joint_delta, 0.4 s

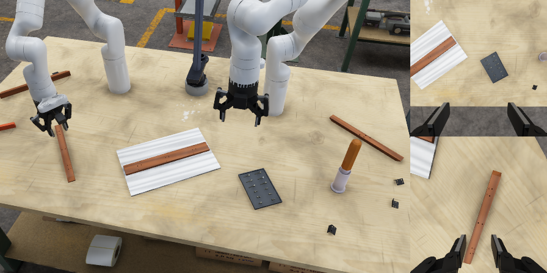R joints -19 28 -17 108 11 45 50, 464 -376 128, -1 0 -100, 81 -59 -1, 41. L joints -30 33 -71 83 31 85 139, 487 241 310, 0 0 -100, 0 100 0, 85. Camera 1254 307 1014, -69 -15 -71, -21 98 0

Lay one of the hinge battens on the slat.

R529534562534486421364499
